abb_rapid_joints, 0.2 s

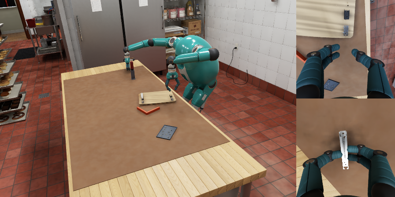R joints 67 82 -48 66 90 -81 -73, 528 -549 780, 1 0 -100, 29 96 1, 8, tips 0 -15 129, 12 10 130, -12 10 131. L joints 70 106 -47 118 -78 81 -161, 410 399 893, 0 0 -100, -96 27 0, 29, tips 0 24 145, 12 -22 146, -12 -23 146. Torso joints 396. Base. Camera 1113 1947 1669, -27 -85 -45, -94 34 -7
T_ROB_R: MoveAbsJ [67.4,82.3,-48.1,66.3,90.4,-80.7,-73.0], vmax, fine, tool0;
T_ROB_R: g_MoveTo 8.4;
T_ROB_R: Set_thumb [0.0,-15.2,129.2];
T_ROB_R: Set_index [11.5,10.2,130.5];
T_ROB_R: Set_middle [-11.5,10.4,130.8];
T_ROB_L: MoveAbsJ [70.3,106.3,-46.5,118.0,-77.9,81.0,-160.9], vmax, fine, tool0;
T_ROB_L: g_MoveTo 29.3;
T_ROB_L: Set_thumb [0.0,23.9,145.5];
T_ROB_L: Set_index [11.5,-22.3,146.4];
T_ROB_L: Set_middle [-11.5,-22.7,146.4];
Set_torso [395.5];
Set_base [0.0,0.0,0.0];

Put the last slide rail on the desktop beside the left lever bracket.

T_ROB_R: MoveAbsJ [69.8,85.0,-46.5,68.0,91.2,-85.2,-72.4], vmax, fine, tool0;
T_ROB_R: g_MoveTo 0.0;
T_ROB_R: Set_thumb [0.0,-13.0,128.1];
T_ROB_R: Set_index [11.5,8.7,129.7];
T_ROB_R: Set_middle [-11.5,9.3,129.4];
T_ROB_L: MoveAbsJ [70.3,106.3,-46.5,117.8,-77.7,81.0,-161.0], vmax, fine, tool0;
T_ROB_L: Set_thumb [0.0,23.8,145.5];
T_ROB_L: Set_index [11.5,-23.2,146.3];
T_ROB_L: Set_middle [-11.5,-22.8,146.4];
Set_base [-0.1,0.1,0.0];
